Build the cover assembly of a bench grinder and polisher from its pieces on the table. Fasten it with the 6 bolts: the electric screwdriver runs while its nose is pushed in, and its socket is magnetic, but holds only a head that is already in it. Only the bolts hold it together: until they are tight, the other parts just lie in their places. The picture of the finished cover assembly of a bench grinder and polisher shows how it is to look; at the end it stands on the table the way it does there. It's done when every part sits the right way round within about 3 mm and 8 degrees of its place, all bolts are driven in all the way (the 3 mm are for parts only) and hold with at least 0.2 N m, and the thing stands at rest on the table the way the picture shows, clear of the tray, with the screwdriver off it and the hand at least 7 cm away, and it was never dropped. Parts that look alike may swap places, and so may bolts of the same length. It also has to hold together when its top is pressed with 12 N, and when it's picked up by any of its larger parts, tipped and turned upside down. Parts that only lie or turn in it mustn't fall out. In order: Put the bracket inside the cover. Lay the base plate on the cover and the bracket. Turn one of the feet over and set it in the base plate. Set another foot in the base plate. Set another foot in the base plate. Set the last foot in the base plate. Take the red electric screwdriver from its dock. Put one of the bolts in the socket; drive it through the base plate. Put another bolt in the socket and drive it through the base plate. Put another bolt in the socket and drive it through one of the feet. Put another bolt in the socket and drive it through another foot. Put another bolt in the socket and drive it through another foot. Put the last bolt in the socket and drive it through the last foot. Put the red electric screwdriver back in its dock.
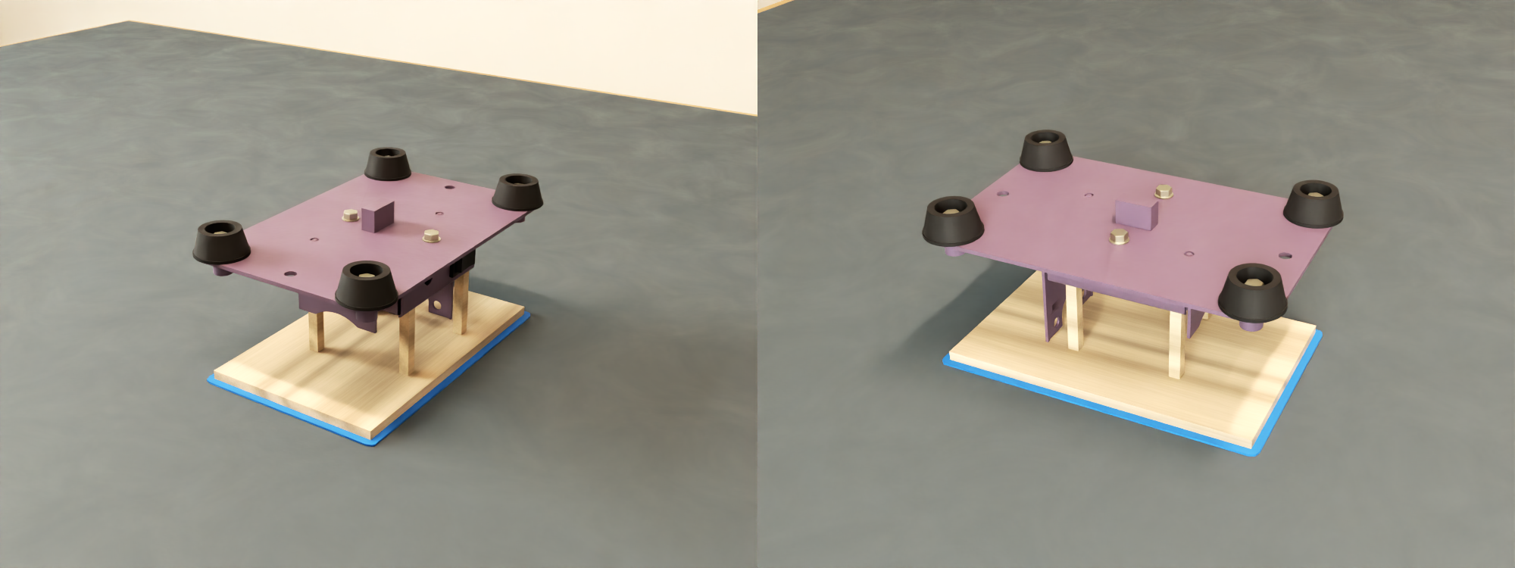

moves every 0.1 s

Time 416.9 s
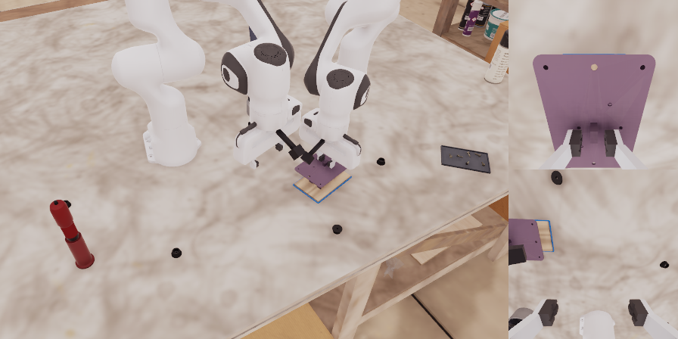C545 R511684446500600500431500428074e443574522 L555718479499600499431500572024e593587554

R530525490500494500500 L504474502
R534528489500494500494 L513471504
R536530489500493499500 L529474509
R536530489500493499493 L540480514
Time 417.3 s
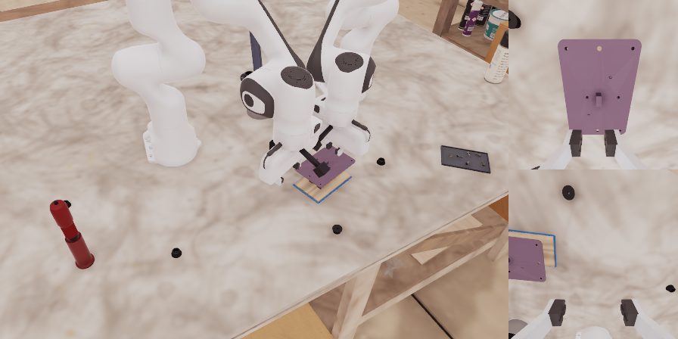C545 R526696441499600500438500421061e451575499 L562706481499600499431500573024e592580566

R536530489499493499500 L543482514
R537529489499493499494 L543483514
R536530488500494499500 L543483514
R535529487500494499500 L541484513
